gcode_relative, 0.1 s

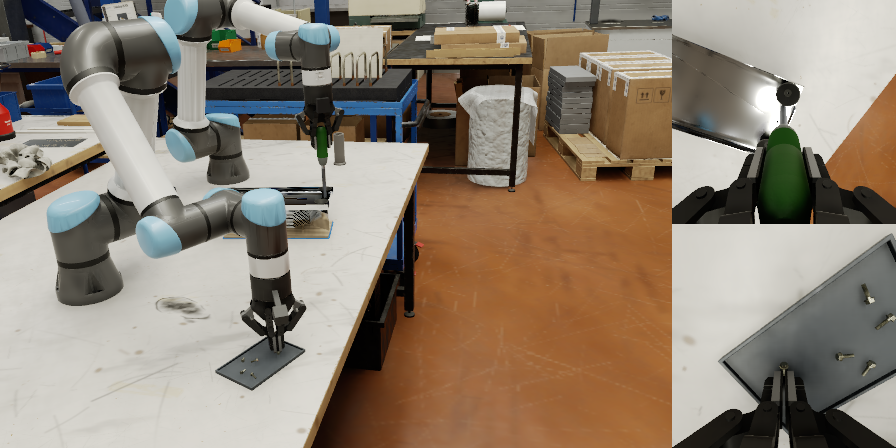R 585 -588 29, 0 0 -100, -87 -50 0, 2. L 519 38 255, 2 0 -100, 87 50 2, 30. Camera 982 -1584 703, -24 89 -38, 97 24 -4

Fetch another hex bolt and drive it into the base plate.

T1 G91 G1 X-2.9 Y6.4 Z9.5 A-0.6 B-1.0 C1.0 S0.0
T2 G91 G1 X0.2 Y0.0 Z7.0 A0.0 B0.0 C0.0 S0.0
